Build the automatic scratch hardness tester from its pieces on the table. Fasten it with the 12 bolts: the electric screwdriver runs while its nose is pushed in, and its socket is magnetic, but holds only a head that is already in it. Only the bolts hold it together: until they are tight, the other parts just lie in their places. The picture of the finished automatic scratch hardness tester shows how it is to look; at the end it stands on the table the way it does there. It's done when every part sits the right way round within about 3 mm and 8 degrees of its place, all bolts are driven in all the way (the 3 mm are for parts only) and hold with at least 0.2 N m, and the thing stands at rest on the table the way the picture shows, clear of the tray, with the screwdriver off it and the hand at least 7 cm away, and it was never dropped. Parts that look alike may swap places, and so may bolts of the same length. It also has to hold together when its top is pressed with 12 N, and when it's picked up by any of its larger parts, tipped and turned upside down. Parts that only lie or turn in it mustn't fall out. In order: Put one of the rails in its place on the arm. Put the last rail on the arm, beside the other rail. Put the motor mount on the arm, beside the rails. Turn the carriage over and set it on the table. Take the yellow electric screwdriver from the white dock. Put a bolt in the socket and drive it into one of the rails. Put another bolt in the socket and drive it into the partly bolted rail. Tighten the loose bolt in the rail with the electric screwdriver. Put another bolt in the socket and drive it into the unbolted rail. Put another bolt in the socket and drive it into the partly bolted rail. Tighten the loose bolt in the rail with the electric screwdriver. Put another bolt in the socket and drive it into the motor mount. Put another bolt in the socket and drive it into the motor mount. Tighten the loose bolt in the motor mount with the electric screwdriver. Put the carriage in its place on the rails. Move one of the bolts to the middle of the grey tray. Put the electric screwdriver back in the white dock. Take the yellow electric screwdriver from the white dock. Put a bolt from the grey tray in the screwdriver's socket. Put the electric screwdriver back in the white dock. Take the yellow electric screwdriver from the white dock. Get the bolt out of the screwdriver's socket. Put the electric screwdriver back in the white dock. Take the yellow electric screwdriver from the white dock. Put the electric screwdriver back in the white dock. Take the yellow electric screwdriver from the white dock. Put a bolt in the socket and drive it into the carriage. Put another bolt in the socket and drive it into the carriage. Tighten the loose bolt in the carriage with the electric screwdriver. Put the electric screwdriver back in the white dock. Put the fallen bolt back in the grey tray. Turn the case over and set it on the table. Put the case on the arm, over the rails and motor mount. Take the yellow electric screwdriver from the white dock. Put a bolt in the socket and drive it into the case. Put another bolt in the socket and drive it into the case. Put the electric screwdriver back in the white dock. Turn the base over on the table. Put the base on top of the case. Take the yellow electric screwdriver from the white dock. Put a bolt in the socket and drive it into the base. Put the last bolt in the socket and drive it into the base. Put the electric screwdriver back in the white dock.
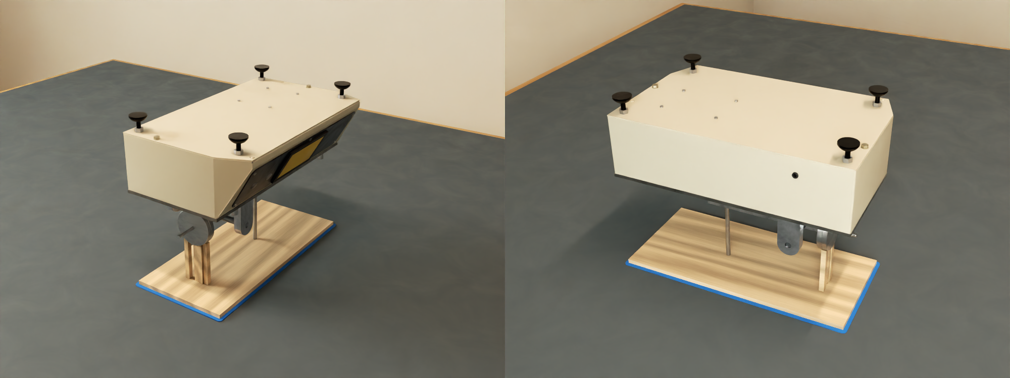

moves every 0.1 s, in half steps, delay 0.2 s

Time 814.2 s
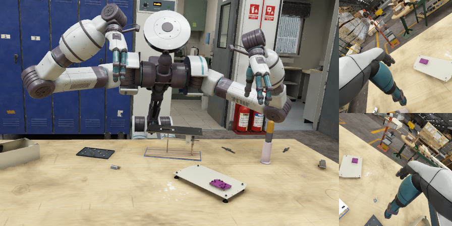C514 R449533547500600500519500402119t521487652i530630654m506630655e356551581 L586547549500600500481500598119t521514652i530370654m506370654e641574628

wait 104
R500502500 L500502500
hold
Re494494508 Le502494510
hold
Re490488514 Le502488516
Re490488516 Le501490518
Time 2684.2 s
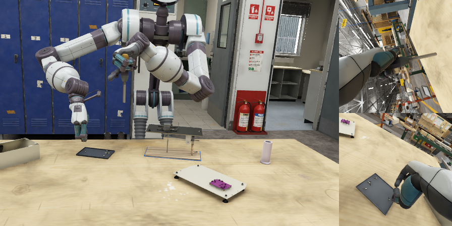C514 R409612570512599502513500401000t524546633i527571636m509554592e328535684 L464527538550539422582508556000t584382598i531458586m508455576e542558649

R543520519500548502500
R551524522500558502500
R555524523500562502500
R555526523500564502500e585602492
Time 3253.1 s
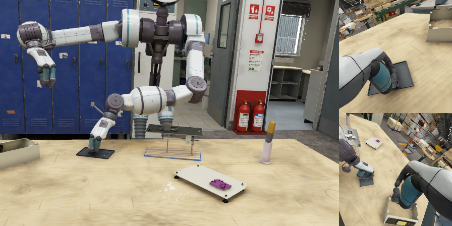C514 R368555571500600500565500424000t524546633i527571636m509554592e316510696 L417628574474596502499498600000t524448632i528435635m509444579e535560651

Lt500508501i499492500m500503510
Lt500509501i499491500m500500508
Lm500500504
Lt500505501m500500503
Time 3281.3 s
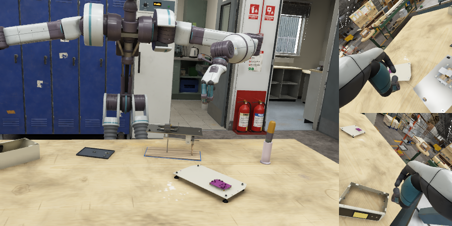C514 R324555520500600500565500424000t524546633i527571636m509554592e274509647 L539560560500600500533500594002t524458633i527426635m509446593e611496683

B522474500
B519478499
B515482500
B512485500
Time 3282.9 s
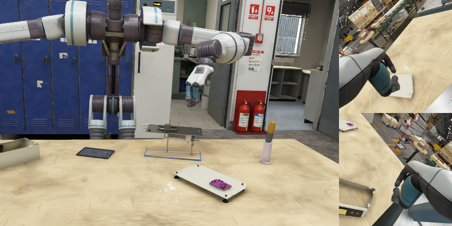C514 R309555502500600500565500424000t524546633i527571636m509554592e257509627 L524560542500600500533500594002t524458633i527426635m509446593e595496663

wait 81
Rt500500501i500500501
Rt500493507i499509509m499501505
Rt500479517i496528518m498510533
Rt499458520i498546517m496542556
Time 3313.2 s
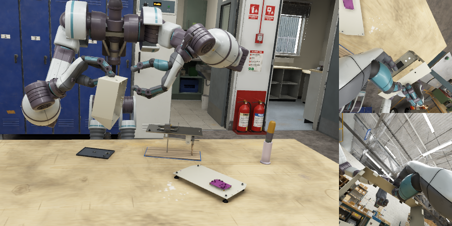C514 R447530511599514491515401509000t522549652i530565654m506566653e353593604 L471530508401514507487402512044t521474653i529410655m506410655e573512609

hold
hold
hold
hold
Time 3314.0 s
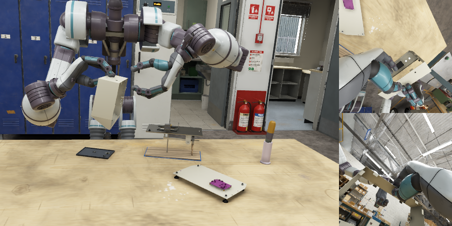C514 R447530511599514491515401509000t522549652i530565654m506566653e353593604 L471530508401514507487402512044t521474653i529410655m506410655e573512609

hold
hold
hold
hold
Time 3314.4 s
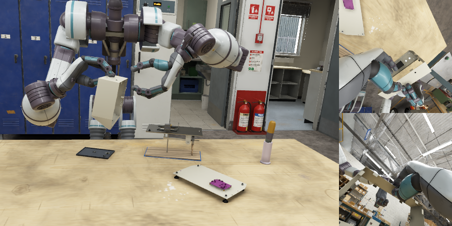C514 R447530511599514491515401509000t522549652i530565654m506566653e353593604 L471530508401514507487402512044t521474653i529410655m506410655e573512609

Rm500500501
hold
hold
Rm500499499
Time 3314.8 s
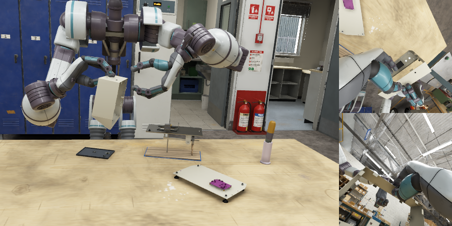C514 R447530511599514491515401509000t522549652i530565654m506566653e353593604 L471530508401514507487402512044t521474653i529410655m506410655e573512609

hold
hold
hold
hold
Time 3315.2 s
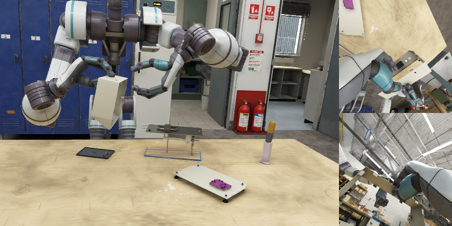C514 R447530511599514491515401509000t522549652i530565654m506566653e353593604 L471530508401514507487402512044t521474653i529410655m506410655e573512609

hold
hold
hold
hold
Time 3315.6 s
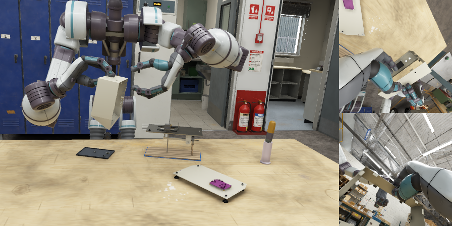C514 R447530511599514491515401509000t522549652i530565654m506566653e353593604 L471530508401514507487402512044t521474653i529410655m506410655e573512609

Rt503515495
hold
hold
hold
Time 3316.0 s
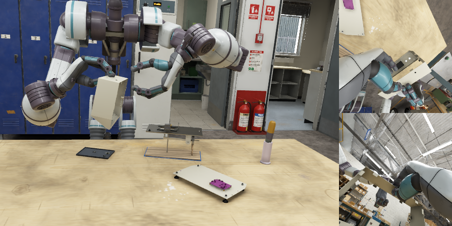C514 R447530511599514491515401509000t522550652i530565654m506566653e353593604 L471530508401514507487402512044t521474653i529410655m506410655e573512609

hold
hold
hold
hold
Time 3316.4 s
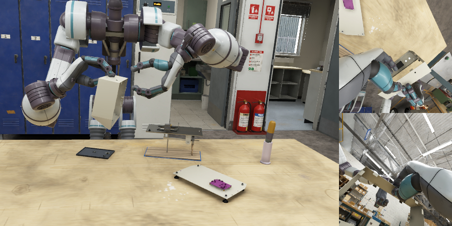C514 R447530511599514491515401509000t522550652i530565654m506566653e353593604 L471530508401514507487402512044t521474653i529410655m506410655e573512609

hold
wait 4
Rt502515495
hold
hold
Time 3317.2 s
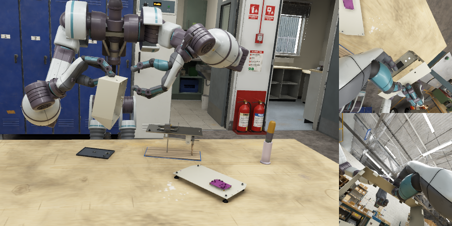C514 R447530511599514491515401509000t522550652i530565654m506566653e353593604 L471530508401514507487402512044t521474653i529410655m506410655e573512609

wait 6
Rt502515494
hold
hold
hold
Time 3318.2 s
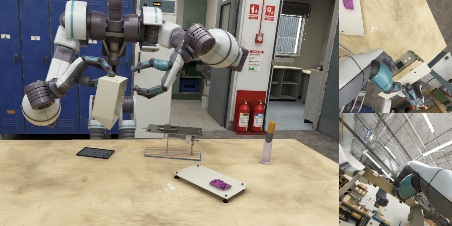C514 R447530511599514491515401509000t522550652i530565654m506566653e353593604 L471530508401514507487402512044t521474653i529410655m506410655e573512609

hold
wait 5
Ri499489495
hold
hold
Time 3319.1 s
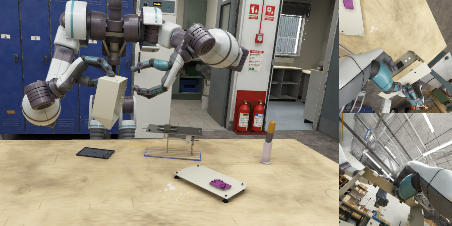C514 R447530511599514491515401509000t522550652i530565654m506566653e353593604 L471530508401514507487402512044t521474653i529410655m506410655e573512609

Ri499490496m500500501
hold
hold
Rm500499499
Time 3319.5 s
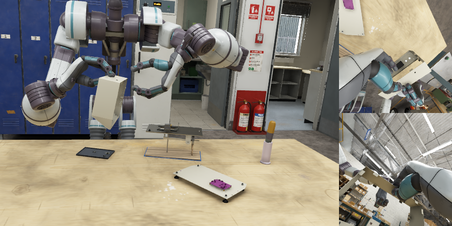C514 R447530511599514491515401509000t522550652i530565654m506567653e353593604 L471530508401514507487402512044t521474653i529410655m506410655e573512609

hold
hold
hold
hold
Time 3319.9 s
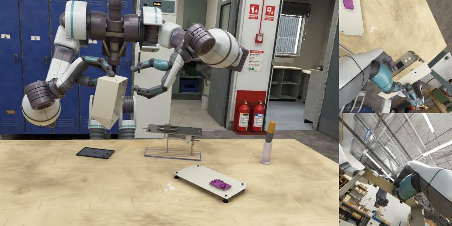C514 R447530511599514491515401509000t522550652i530565654m506567653e353593604 L471530508401514507487402512044t521474653i529410655m506410655e573512609

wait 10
Rt502515495
hold
hold
hold
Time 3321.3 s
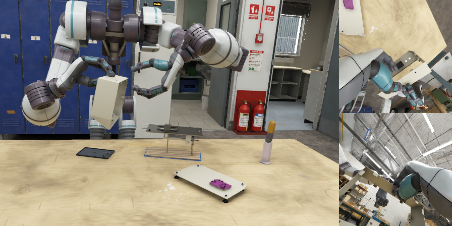C514 R447530511599514491515401509000t522550652i530565654m506567653e353593604 L471530508401514507487402512044t521474653i529410655m506410655e573512609

hold
hold
hold
L495504503501496504500
L487508506502494511500
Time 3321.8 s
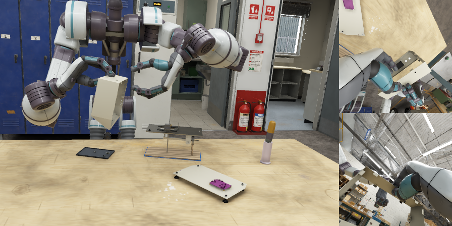C514 R447530511599514491515401509000t522550652i530565654m506567653e353593604 L471530508401514507487402512044t521474653i529410655m506410655e573512609

L478512508503492517500
L473512511504490521500
L471512511505488519500
L470506509503492515500
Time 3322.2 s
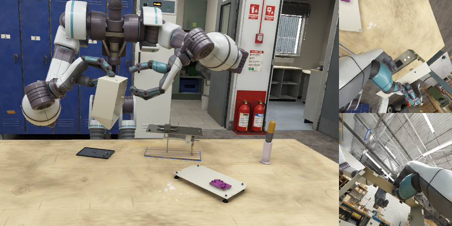C514 R447530511599514491515401509000t522550652i530565654m506567653e353593604 L468531508400507503493401510044t521474653i529410655m506410655e574515611

L471502505500496508500
L475502501
L478498500
L480496500
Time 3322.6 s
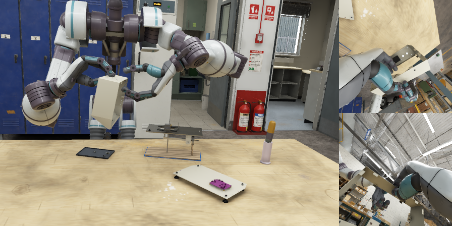C514 R447530511599514491515401509000t522550652i530565654m506567653e353593604 L462533510400497498503400507044t521474653i529410655m506410655e573520613

L486498501
L490498500
hold
hold
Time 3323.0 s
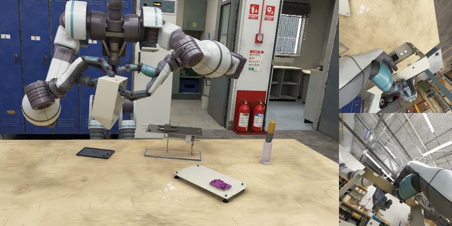C514 R447530511599514491515401509000t522550652i530565654m506567653e353593604 L458532509400496498503400508044t521474653i529410655m506410655e572521612

Lt500498500i500502500m500502500
Lt500494500i500505500m500505500
Lm500505500
Lt500495500i500505500m500505500
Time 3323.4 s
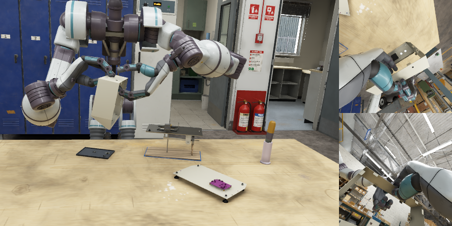C514 R447530511599514491515401509000t522550652i530565654m506567653e353593604 L457532509400496497503400507044t521474653i529410655m506410655e572521611

Lt500496500i500505500m500505500
Lt500496500i500505500m500505500
Lt500496500i500505500m500505500
Lt500496500i500505500m500505500
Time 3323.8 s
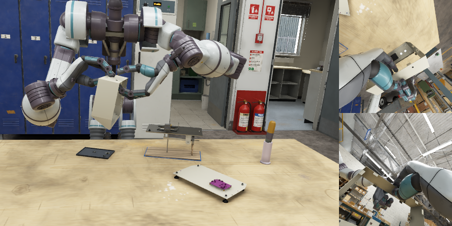C514 R447530511599514491515401509000t522550652i530565654m506567653e353593604 L457532509400496497503400507031t522468653i529416655m506417655e572521611

Lt500495500i500505500m500505500
Lt500495500i500506500m500505500
Lt500495500i500506500m500505500
Lt500495500i500506500m500505500
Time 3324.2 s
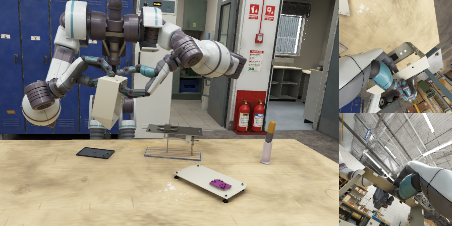C514 R447530511599514491515401509000t522550652i530565654m506567653e353593604 L457532509400496497503400507020t522463653i529423655m506423655e572521611

Lt499495500i500506500m500506500
Lt499495500i500506500m500506500
Lt500495500i500506500m500506500
Lt500495500m500505500
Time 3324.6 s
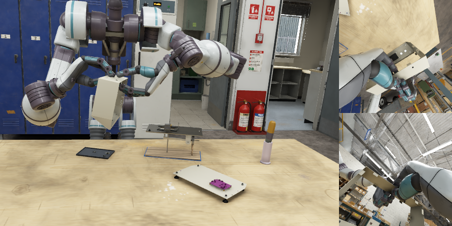C514 R447530511599514491515401509000t522550652i530565654m506567653e353593604 L457532509400496497503400507007t522457654i529430655m506429655e572521611

Lt500494500
Lt500496499i500504499m500501499
Lt501489496i500508497m500503498
Lt502483493i500513494m500506496
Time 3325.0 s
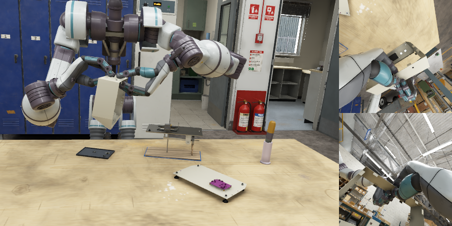C514 R447530511599514491515401509000t522550652i530565654m506567653e353593604 L458532509400496497503400507000t521453654i529434655m506434655e572521611

Lt502482492i500514494m500507496
Lt502481493m501507497
Lm501507497
Li498513495
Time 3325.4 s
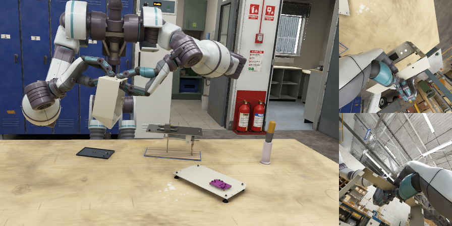C514 R447530511599514491515401509000t521550652i530565654m506567653e353593604 L457532509400496497503400507000t521451653i530436654m506435654e572521611

hold
hold
hold
hold
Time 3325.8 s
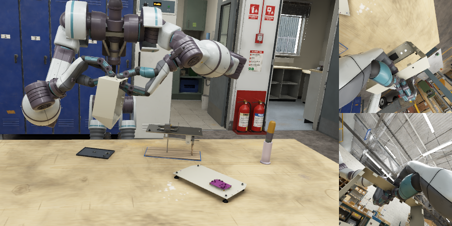C514 R447530511599514491515401509000t521550652i530565654m506567653e353593604 L457532509400496497503400507000t522451653i530436655m506435654e572521611

R500500500t501514495i500491496
Rt501506498i500496498
Rt500499500i499500500m500501500
Ri500501500
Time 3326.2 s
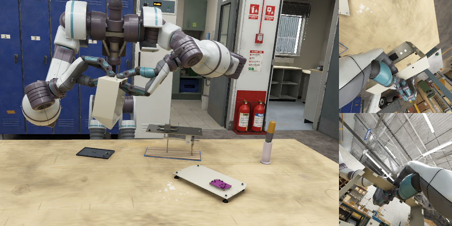C514 R447530511599514491515401509000t521550652i530565654m506567653e353593604 L457532509400496497503400507000t521451653i529436655m506435654e572521611

Ri500501500
Rt500501499i500501500m500502500
Rt500500499i500503500m500503500
Rt500496499i500507500m500506500
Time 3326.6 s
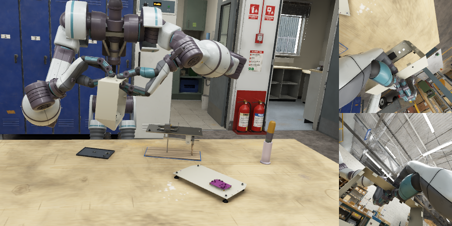C514 R447530511599514491515401509000t522546653i530566654m506567653e353593604 L458532509400496497503400507000t521451653i529436655m506436654e572521611

Rt500490500i500511500m500510501
Rt499485500i500513501m500512501
Rt499482500i500513501m500513501
Rt500487501i500513501m500512501
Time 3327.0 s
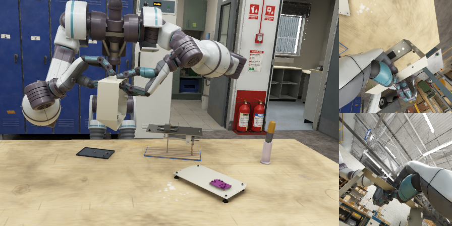C514 R447530510599514491515401509011t522542652i530572654m506573653e353593604 L457532509400497497503400507000t521451653i529436655m506436654e572521611

Ri500510500m500510500
hold
hold
hold
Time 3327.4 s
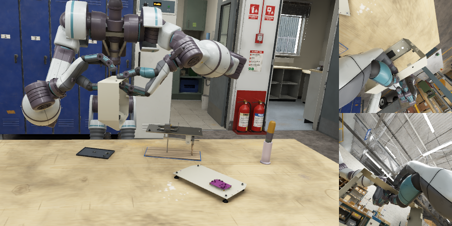C514 R447530510599514491515401509043t521525653i530588655m506589655e353593604 L457532509400497497503400507000t521451653i529436655m506436654e572521611

hold
R487498502e487496502
R473496501 Li500514494
R451492501
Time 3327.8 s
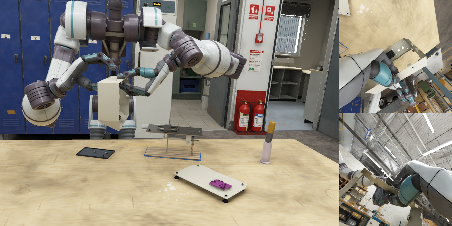C514 R447530510599514491515401509047t521524653i530591655m506592654e353593604 L457532509400497497503400507000t521451653i529436655m506436654e572521611

R435490500
R435488498
R451490499e469494502 Lm500506497
R473494501
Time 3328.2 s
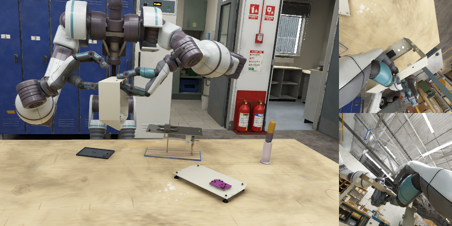C514 R437529510599514491515401509047t521524653i530591655m506592654e348592605 L458533509400497497503400507000t522451653i531436655m506435654e572521611

hold
hold
hold
hold
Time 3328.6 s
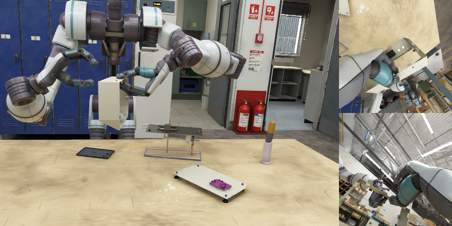C514 R430527510599514491515401509047t521524653i530591655m506592654e343591606 L457532509400497497503400507000t522451653i531436655m506435654e572521611

hold
hold
hold
hold
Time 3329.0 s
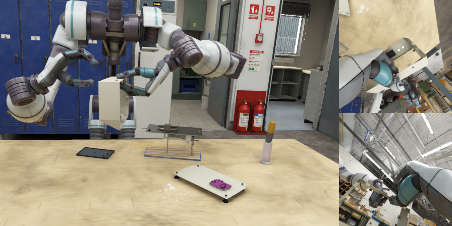C514 R431527510599514491515401509047t521524653i530591655m506592654e343591606 L457532509400497497503400507000t522451653i531436655m506435654e572521611

hold
Lt502481493
hold
hold
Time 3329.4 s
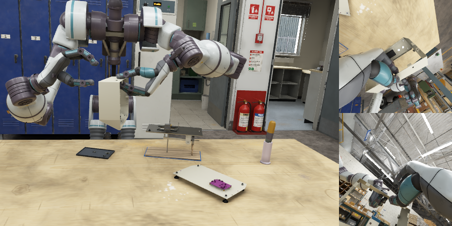C514 R431527510599514491515401509047t521524653i530591655m506592654e343591606 L458532509400497497503400507000t522451653i531436655m506435654e572521611

hold
hold
hold
hold
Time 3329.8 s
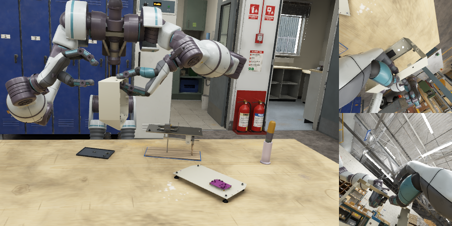C514 R431527510599514491515401509047t521524653i530591655m506592654e343591606 L457532509400497497503400507000t522451653i531436655m506435654e572521611

hold
hold
hold
hold
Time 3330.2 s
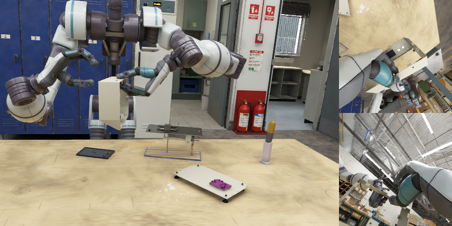C514 R431527510599514491515401509047t521524653i530591655m506592654e343591606 L457532509400497497503400507000t522451653i531436655m506435654e572521611

Li498514494
hold
hold
hold
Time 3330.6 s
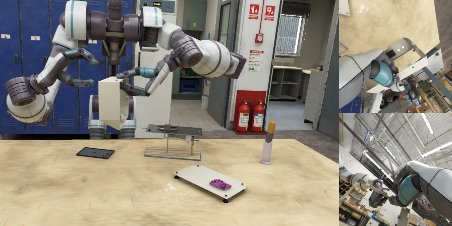C514 R431527510599514491515401509047t521524653i530591655m506592654e343591606 L457532509400497497503400507000t522451653i531436655m506435654e572521611

hold
hold
hold
hold
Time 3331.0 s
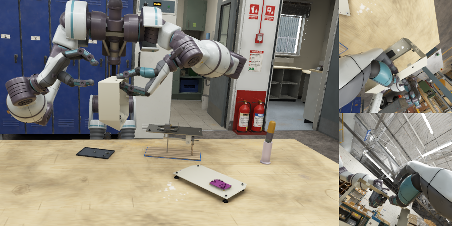C514 R431527510599514491515401509047t521524653i530591655m506592654e343591606 L457532509400497497503400507000t522451653i530436655m506435654e572521611

hold
hold
hold
hold
